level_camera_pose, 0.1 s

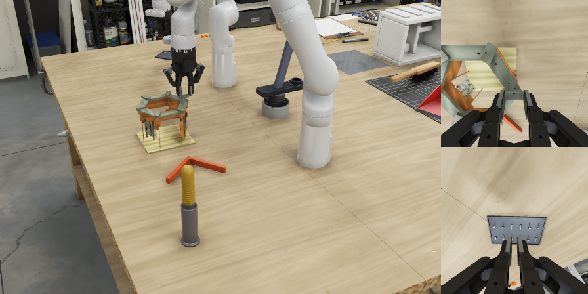R -239 720 2171, 11 98 18, -92 3 39, 8. L -117 659 1473, -1 100 1, 92 1 40, 28. Camera 827, 0 51 86, 100 0 0
R440680793511598518408503539008 L471665618499600501592501540028

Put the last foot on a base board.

R441688800508597524405500531009 L471665618499600501592500540019
